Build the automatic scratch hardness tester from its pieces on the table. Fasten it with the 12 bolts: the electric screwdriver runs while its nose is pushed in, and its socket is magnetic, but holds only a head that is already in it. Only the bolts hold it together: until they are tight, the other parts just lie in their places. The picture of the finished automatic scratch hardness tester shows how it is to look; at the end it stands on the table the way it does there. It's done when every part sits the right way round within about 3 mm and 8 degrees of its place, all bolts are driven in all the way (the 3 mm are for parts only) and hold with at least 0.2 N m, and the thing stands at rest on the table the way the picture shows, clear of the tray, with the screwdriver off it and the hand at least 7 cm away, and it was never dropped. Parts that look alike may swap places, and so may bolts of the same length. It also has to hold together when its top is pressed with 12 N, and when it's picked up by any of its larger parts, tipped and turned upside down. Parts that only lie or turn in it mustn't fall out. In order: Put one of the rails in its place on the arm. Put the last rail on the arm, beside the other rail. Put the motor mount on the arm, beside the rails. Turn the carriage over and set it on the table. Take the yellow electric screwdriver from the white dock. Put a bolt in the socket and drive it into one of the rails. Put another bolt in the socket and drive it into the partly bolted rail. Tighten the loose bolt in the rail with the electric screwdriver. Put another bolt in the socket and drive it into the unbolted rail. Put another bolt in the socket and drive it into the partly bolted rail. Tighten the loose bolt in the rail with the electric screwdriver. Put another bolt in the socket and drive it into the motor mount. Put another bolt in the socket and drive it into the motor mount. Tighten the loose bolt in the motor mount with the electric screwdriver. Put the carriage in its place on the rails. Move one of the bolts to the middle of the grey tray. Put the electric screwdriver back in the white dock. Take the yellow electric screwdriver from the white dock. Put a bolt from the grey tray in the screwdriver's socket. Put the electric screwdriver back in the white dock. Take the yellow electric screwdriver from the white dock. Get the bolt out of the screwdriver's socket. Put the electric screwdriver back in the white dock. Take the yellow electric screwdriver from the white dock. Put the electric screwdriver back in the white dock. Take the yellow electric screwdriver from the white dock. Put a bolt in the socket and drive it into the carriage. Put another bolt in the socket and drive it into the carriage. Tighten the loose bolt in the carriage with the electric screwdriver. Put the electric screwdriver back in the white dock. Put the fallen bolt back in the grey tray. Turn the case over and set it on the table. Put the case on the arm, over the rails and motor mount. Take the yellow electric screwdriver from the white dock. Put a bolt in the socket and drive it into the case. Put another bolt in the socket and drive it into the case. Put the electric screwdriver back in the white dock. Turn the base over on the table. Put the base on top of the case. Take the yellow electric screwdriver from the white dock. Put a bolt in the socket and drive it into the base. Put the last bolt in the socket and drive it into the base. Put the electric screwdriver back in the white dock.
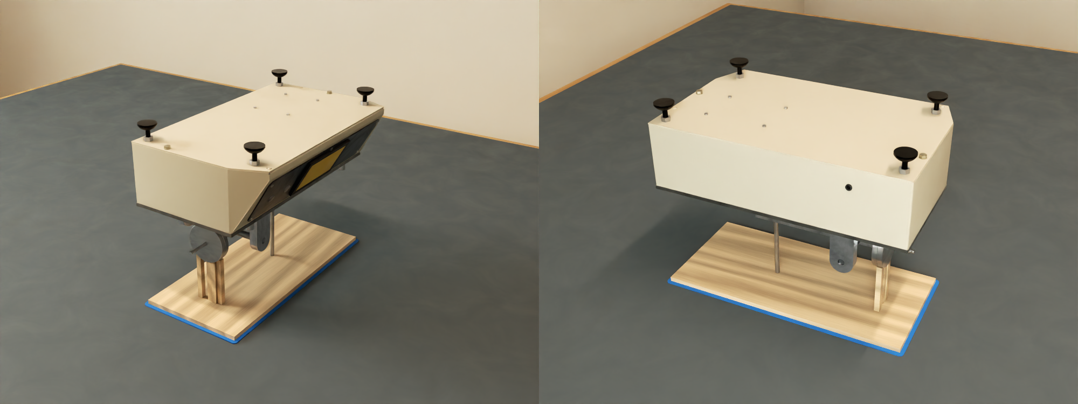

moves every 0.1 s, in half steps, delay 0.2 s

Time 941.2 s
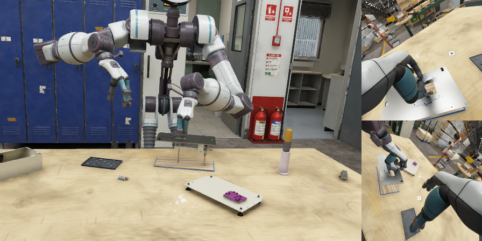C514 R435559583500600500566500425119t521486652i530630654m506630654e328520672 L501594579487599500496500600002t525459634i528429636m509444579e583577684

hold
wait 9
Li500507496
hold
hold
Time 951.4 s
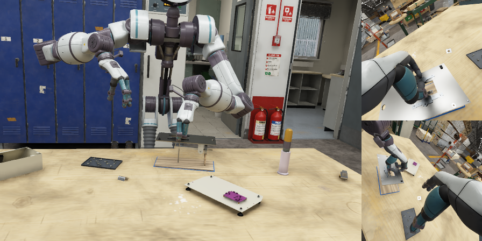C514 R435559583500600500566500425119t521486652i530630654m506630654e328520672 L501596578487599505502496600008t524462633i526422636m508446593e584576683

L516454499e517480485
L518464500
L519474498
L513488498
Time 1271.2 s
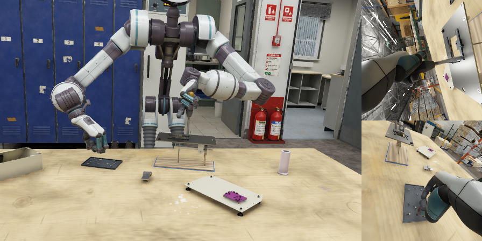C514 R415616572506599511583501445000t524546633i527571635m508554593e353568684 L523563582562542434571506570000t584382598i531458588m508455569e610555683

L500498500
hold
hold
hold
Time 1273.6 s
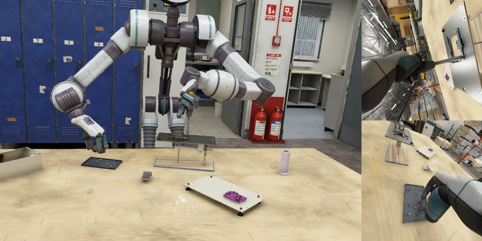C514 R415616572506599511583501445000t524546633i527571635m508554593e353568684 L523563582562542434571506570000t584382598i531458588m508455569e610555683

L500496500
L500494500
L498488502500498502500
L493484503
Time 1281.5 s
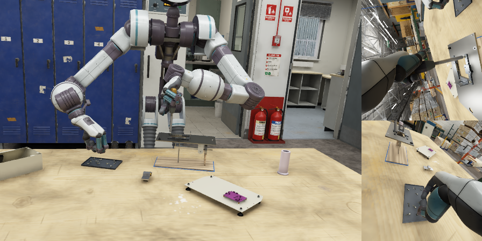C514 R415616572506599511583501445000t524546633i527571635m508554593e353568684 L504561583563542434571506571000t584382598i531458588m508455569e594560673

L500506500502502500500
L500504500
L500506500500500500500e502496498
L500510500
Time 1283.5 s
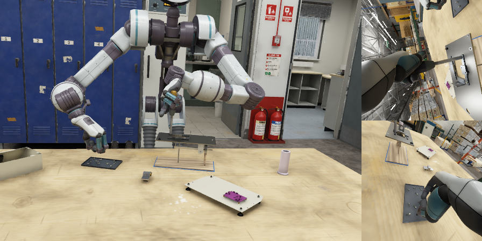C514 R415616572506599511583501445000t524546633i527571635m508554593e353568684 L504564583562542434571506570000t584382598i531459587m507455569e594561673

hold
L500506500
hold
hold
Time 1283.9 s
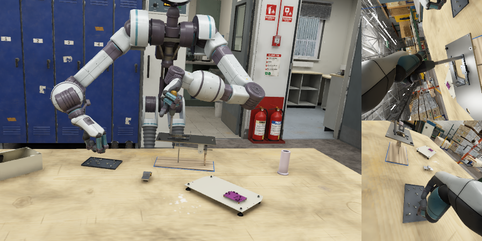C514 R415616572506599511583501445000t524546633i527571635m508554593e353568684 L504564583562542434571505570000t584382598i531459587m507455569e594561673

hold
hold
hold
L500506500
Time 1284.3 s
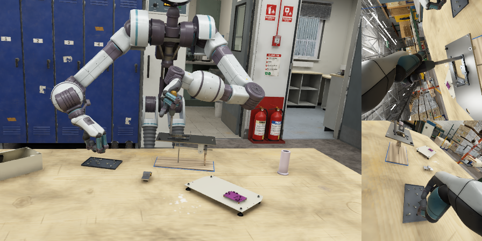C514 R415616572506599511583501445000t524546633i527571635m508554593e353568684 L504564583562542434571505570000t584382598i531459587m507455569e594561674

hold
hold
Li500499494
hold
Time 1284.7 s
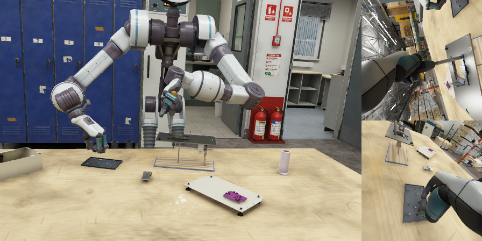C514 R415616572506599511583501445000t524546633i527571635m508554593e353568684 L504564583562542434571506571000t584382598i531459587m508456568e594561674

hold
hold
hold
hold
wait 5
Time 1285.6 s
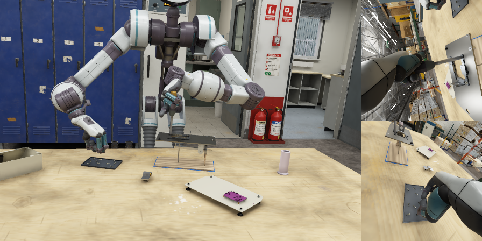C514 R415616572506599511583501445000t524546633i527571635m508554593e353568684 L504564583562542434571506570000t584382598i531459587m508456569e594561674

hold
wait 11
L500502498
L500500498
L500498500500500498500
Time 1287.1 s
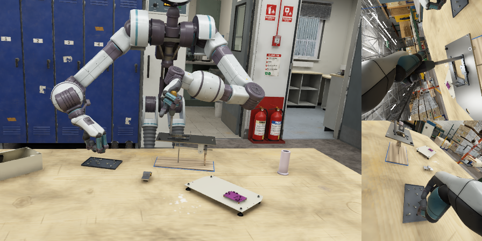C514 R415616572506599511583501445000t524546633i527571635m508554593e353568684 L504564583562542434571506570000t584382598i531459587m508456569e594561674

L500498500
hold
hold
hold
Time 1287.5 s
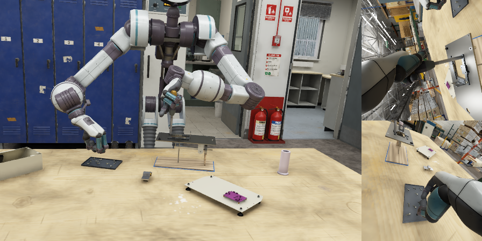C514 R415616572506599511583501445000t524546633i527571635m508554593e353568684 L504564583562542434571505570000t584382598i531459587m508456569e594561673

L500500500
hold
hold
hold
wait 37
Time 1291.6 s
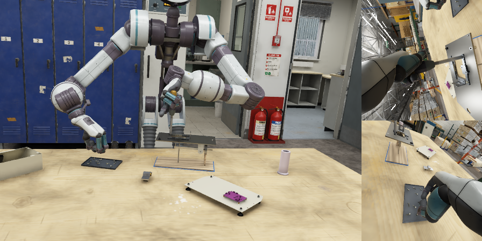C514 R415616572506599511583501445000t524546633i527571635m508554593e353568684 L504563583563542434571505570000t584382598i531459587m508456569e594561673

hold
hold
hold
hold
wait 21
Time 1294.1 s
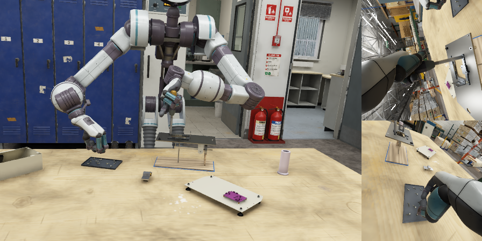C514 R415616572506599511583501445000t524546633i527571635m508554593e353568684 L504563583563542434571505570000t584382598i531459587m508456569e594561673

hold
hold
hold
hold
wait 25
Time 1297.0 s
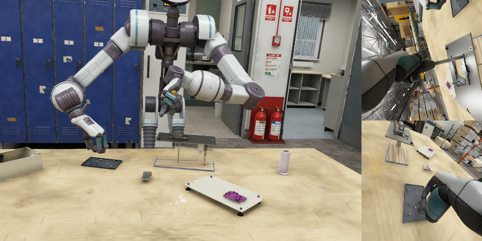C514 R415616572506599511583501445000t524546633i527571635m508554593e353568684 L504563583563542434571505570000t584382598i531459587m508456569e594561673

hold
hold
hold
hold
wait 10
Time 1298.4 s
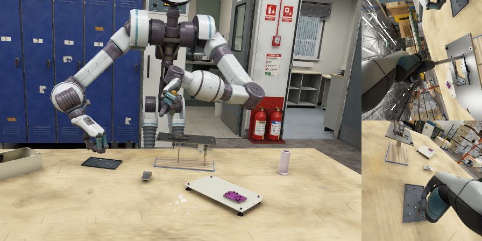C514 R415616572506599511583501445000t524546633i527571635m508554593e353568684 L504563583563542434571505570000t584382598i531459587m508456569e594561673

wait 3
Rt500499500
R503506507t500497500i500503500 L500498500
R507514516500502500500 L500494500
R512526525 L498482500
R514534531498502500500 L496464497
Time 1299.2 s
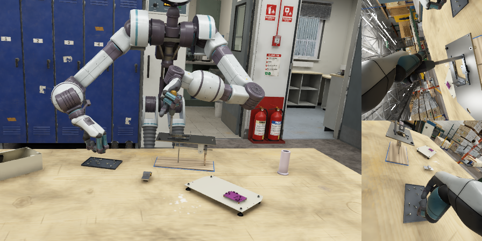C514 R415617573506599511583501445000t524544633i527573635m508554593e353568684 L504563583563542434571505570000t584382598i531459587m508456569e594561673

R512538531498502498500 L486450487e486480469
R508534522 L474442475
R504524509 L457442457
R502516502 L446450441
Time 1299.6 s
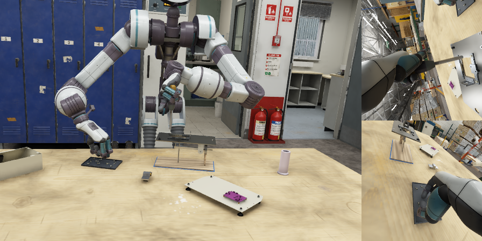C514 R418624579507599510582500443001t524543633i527574635m508554593e353571690 L502556581563541434571505570000t585382598i531459587m508456569e593558670

R502508500 L438456433e433472438
R502502498 L436456433
R506500499 L435458434
R509500498 L436460433
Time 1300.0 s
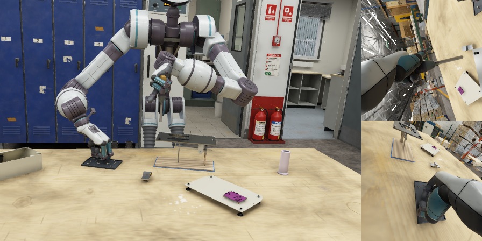C514 R419626579508599510582500443001t524543633i527574635m508554593e354572692 L491545568563541434571504571000t585382598i531459587m508456569e580553658

R511500494 L436458433e434464451
R514500492 L438458433
R514500492 L439460435
R514498492 L441460438
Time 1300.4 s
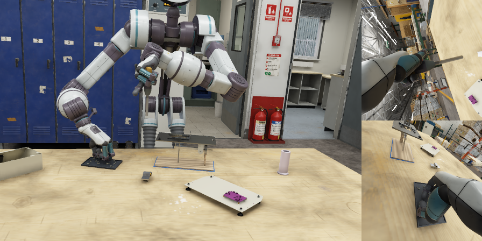C514 R421626579507599510582500443001t524543633i527574635m508554593e355573691 L477537554563541435570504571000t585382598i531459587m508456569e565547646

R513498494 L451468450
R513500494 L468478465
R511500496 L485488481
R509498498 L495494493
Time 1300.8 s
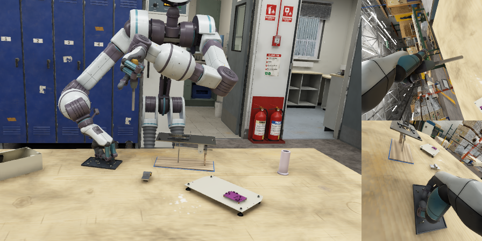C514 R423626577508599510582500443001t524543633i527574635m508554593e357574689 L466530542564541435570504571000t584382598i531459587m508456569e551539639

R504494499
R502490500500502500500t500501500
R494482501500512500500t500503500i500497500
R488478500500524500500t500502499i500499499m500500499
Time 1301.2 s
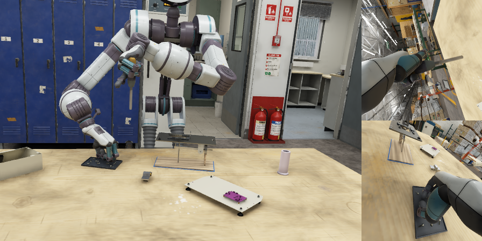C514 R425626576507599510582500443001t524543633i527574635m508554593e358574688 L465529540563541434571505570000t585382598i531459587m508456569e548538638

R482476500500540500500t500502499m500500497 L500498502502500502500
R475478503500556500500i500499500m500500496
R471480504498564502500t500501500m500500496e507524560
R471484503498568502500m500500497
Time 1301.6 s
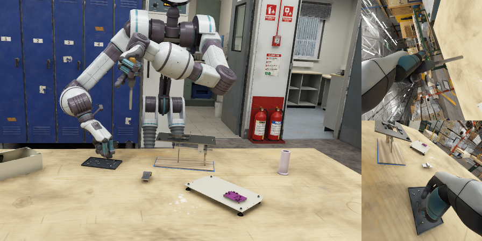C514 R422621576510599509568500426000t524546632i527573634m508554591e356574692 L465529540563542434571505570000t585382598i531459587m508456569e548538638

R473486503500568500500m500500498
R473484501500566502500t500501500
R477486502500554502500m500500499
R485492501500538502500i500499500 L500500500
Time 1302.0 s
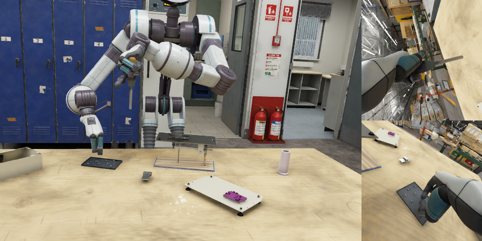C514 R416618577513599504525500403000t524546633i527572635m509554587e359580704 L465529541563542434571505570000t585382598i531459587m508456569e548538638

R492496500500522502500t500499501m500500503
Rm500500503
hold
R500500502500500502500m500500503 L500498500
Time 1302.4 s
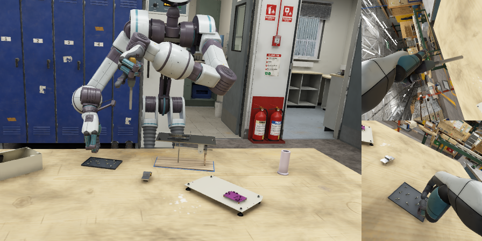C514 R413616577513599500500500400000t524546633i527571635m509554588e366586708 L465529540563542434571505570000t585382598i531459587m508456569e548538638

hold
Rm500500503
R502500500
hold
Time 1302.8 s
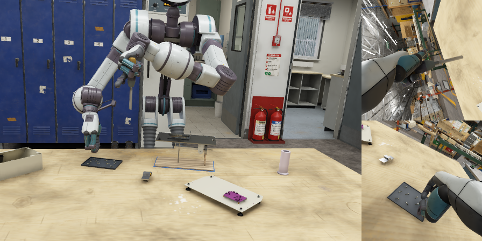C514 R413616577512599500500500400000t524546633i527571635m509554592e366586708 L465529540563542434571505570000t585382598i531459587m508456569e548538638

hold
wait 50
Rt500499500i500501501
R504504501500492500500t500497500i500503500
R512510500500484500500
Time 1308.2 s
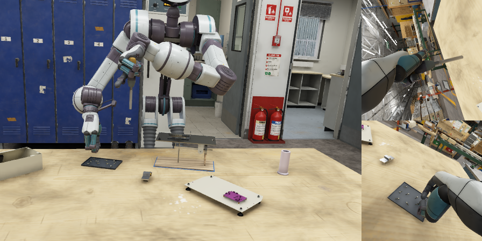C514 R413616577512599500500500400000t524546633i527571635m509554593e366586708 L465529540563542434571505570000t585382598i531459587m508456569e548538638

R524516501500468500500
R536522503500454500500
R538524501500448500500e471474470
R536528501500452498500
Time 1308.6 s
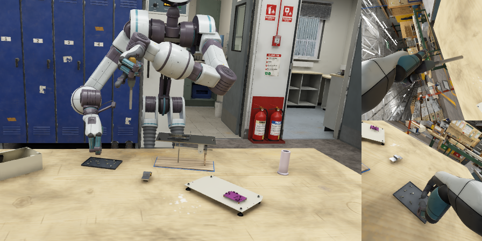C514 R417619577512599502517500402000t524543633i527574635m509554593e364584707 L465529540563542434571505570000t585382598i531459587m508456569e548538638

R526526503500464498500
R516522503500478498500
R507516503
R504510503
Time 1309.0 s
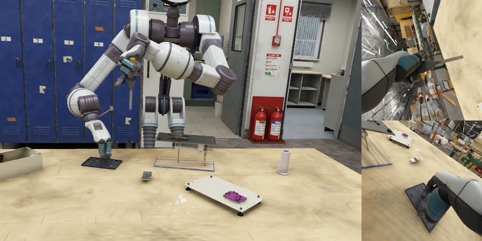C514 R423624578510599505546500411001t524543633i527574635m509554593e359579701 L465529540563542434571505570000t585382598i531459587m508456569e548538638

R500506500
R501502496
R505500493
R508500489
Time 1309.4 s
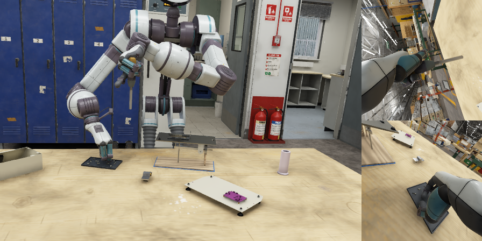C514 R424626578511599506548500412001t524543633i527574635m509554593e359579700 L465529540563542434571505570000t585382598i531459587m508456569e548538638

R509500487
R508498489
R508500491
R505500495
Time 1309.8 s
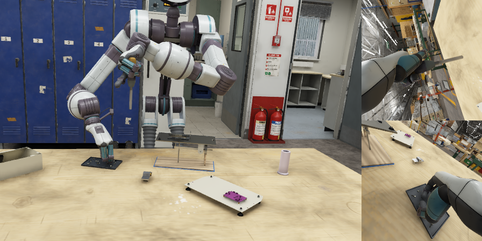C514 R425626576511599506548500412000t524543633i527574635m509554593e360580698 L465529540563542434571505570000t585382598i531459587m508456569e548538638

R503496496
R500488500500502500500t500502500i500499500
R493480503500512500500i499500500
R489476506500526500500t500503499i500499500m500500498
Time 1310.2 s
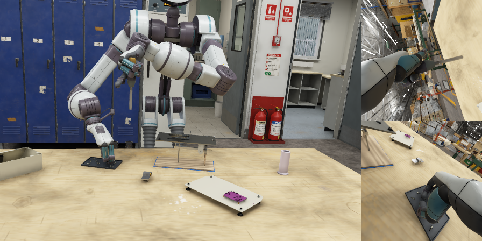C514 R426626574511599506548500412000t524543633i527574635m509554593e361580697 L465529540563542434571505570000t585382598i531459587m508456569e548538638

R484478511500544500500m500500496
R479480514500558500500
R475482515500566502500i500499500m500500496e561548551
R475482515500568502500
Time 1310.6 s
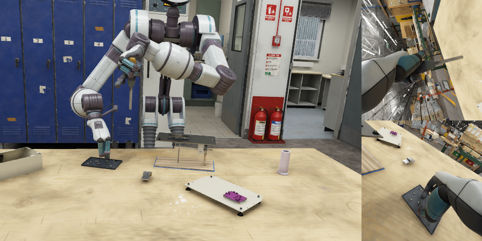C514 R423621576512599504526500403000t524546633i527573635m509554590e363582701 L465529540563542434571505570000t585382598i531459587m508456569e548538638

R477484516500568502500
R477486514500564502500m500500499
R481490513501552504500t500501500i500499500
R488492508501536504500
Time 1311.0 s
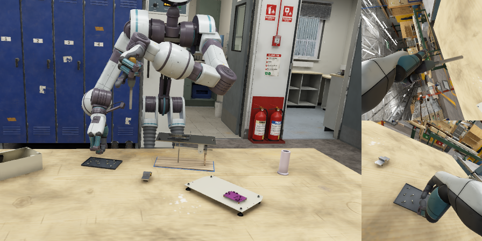C514 R418617579514599497477500403000t524546632i527572635m509554587e377592710 L465529540563542434571505570000t585382598i531459587m508456569e548538638

R495496503499520504500
R498500502t500499501m500499505
hold
hold
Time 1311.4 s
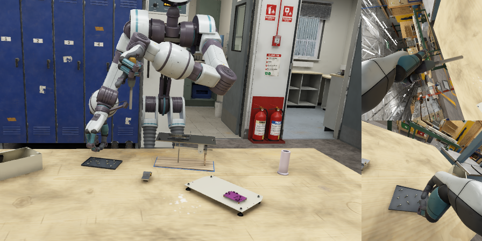C514 R416616580511599494456500410000t524547632i527571635m509554587e387597712 L465529540563542434571505570000t585382598i531459587m508456569e548538638

Rm500501502
hold
Rm500501501
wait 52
R504502499500506500500
R511506498500516498500
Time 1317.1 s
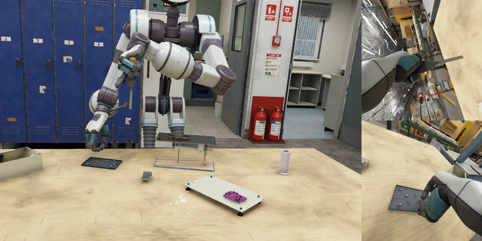C514 R416616580511599494456499410000t524546633i527571635m509554593e387597712 L465529540563542434571505570000t585382598i531459587m508456569e548538638

R519514498500532500500
R527520497502546500500
R533528496502552500500e590522479
R533532496500550502500e556510472
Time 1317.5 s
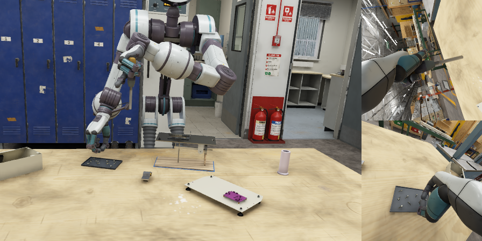C514 R417618580511599493445500416000t524546633i527571635m509554593e394599711 L465529540563542434571505570000t585382598i531459587m508456569e548538638

R523532496499538504500e527504477
R511528498500522502500
R504522501502510500500
R502514502
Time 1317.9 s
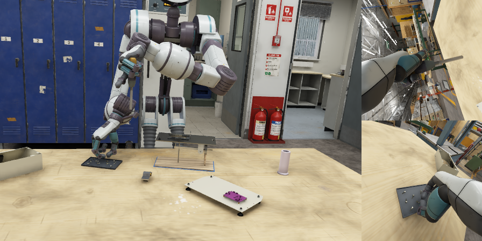C514 R424624579508599490421500439000t524546633i527571635m509554593e407602707 L465529540563542434571505570000t585382598i531459587m508456569e548538638

hold
hold
R500500500
hold
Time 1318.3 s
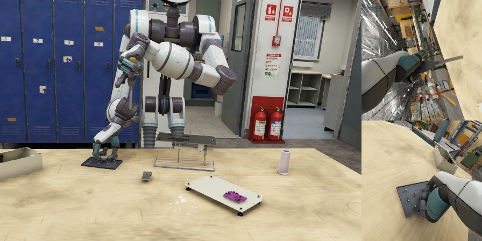C514 R424627579507599490418501443000t524546633i527571635m509554593e409603707 L465529540563542434571505570000t585382598i531459587m508456569e548538638

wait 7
R500502500
hold
R500504500
hold
R500502500
Rt500502500i500498500
Rt500504500i501496500
hold
Rt500504500i501496500
Rt500500499i500499500
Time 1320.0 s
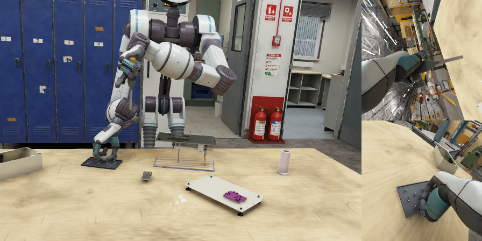C514 R424628579507599491418501443000t524549633i528569635m509554593e409603707 L465529540563542434571505570000t585382598i531459587m508456569e548538638

Rt500502499i500497499m500500497
Rt500503498i500496498m500499496
hold
Rt500502499i500498499m500500496
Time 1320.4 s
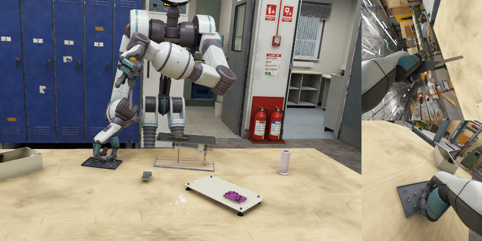C514 R424628579507599490418500443000t524550632i528567635m509554591e409603707 L465529540563542434571505570000t585382598i531459587m508456569e548538638

Rm500500496e580512520
Rm500500496
Rm500500496
hold
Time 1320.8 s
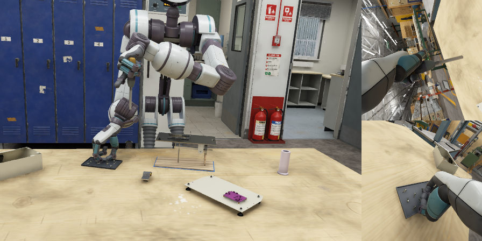C514 R424628579508599491418501443000t524550632i528566635m509554586e415604708 L464529540563542434571505570000t585382598i531459587m508456569e548538638

Rm500501497
Rt500503499
Rt500502499
hold
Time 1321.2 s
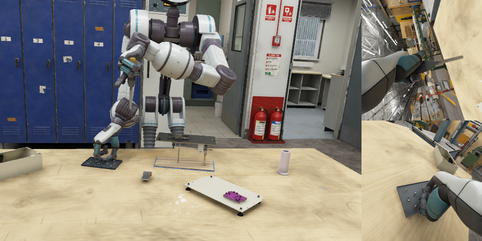C514 R424628579507599490418501443000t524550632i528566635m509555582e419604709 L465529540563542434571505570000t585382598i531459587m508456569e549538638

Rm500500501
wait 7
Rt501502499
hold
hold
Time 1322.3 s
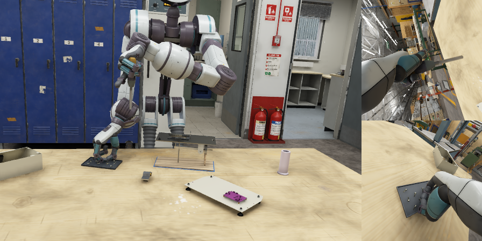C514 R424628579507599490418500443000t524550632i528566635m509555583e419604709 L465529540563542434571505570000t585382598i531459587m508456569e548538638

hold
hold
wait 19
R500498500
R500492500t500502499e484498497
